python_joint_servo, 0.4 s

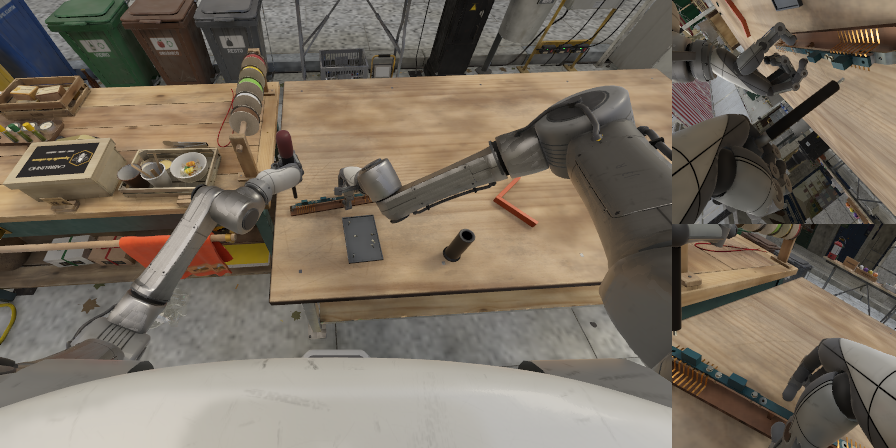R joints 73 37 -113 99 14 -43 119, 622 -21 28, -3 18 -98, 98 20 1, 14, tips 16 30 122, 18 73 123, 6 47 80, -11 43 72. L joints 11 28 -19 105 -149 21 87, 662 137 166, 98 16 -8, -15 98 11, 0, tips 23 -68 113, 22 -45 68, 6 -43 69, -11 -41 63. Torso joints 760. Base. Head 0 58. Camera 125 0 683, 53 0 -85, 0 -100 0
right.servo_j([1.270, 0.639, -1.970, 1.725, 0.237, -0.743, 2.076])
right.gripper.move(0.014)
right.move_thumb(0.016, 0.030, 0.122)
right.move_index(0.018, 0.073, 0.123)
right.move_middle(0.006, 0.047, 0.080)
right.move_ring(-0.011, 0.043, 0.072)
left.servo_j([0.193, 0.487, -0.336, 1.834, -2.600, 0.367, 1.527])
left.gripper.move(0.000)
left.move_thumb(0.023, -0.068, 0.113)
left.move_index(0.022, -0.045, 0.068)
left.move_middle(0.006, -0.043, 0.069)
left.move_ring(-0.011, -0.041, 0.063)
torso.move(0.760)
base.move(0.000, 0.000, 0.000)
head.move(0.000, 1.013)

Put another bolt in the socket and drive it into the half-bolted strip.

right.servo_j([1.311, 0.595, -2.019, 1.716, 0.282, -0.796, 2.066])
right.gripper.move(0.005)
right.move_thumb(0.016, 0.035, 0.121)
right.move_index(0.019, 0.065, 0.122)
right.move_middle(0.007, 0.047, 0.076)
right.move_ring(-0.011, 0.043, 0.069)
left.servo_j([0.194, 0.486, -0.332, 1.839, -2.597, 0.379, 1.529])
left.move_thumb(0.024, -0.071, 0.111)
left.move_index(0.022, -0.045, 0.067)
left.move_middle(0.007, -0.047, 0.066)
left.move_ring(-0.011, -0.043, 0.062)
torso.move(0.759)
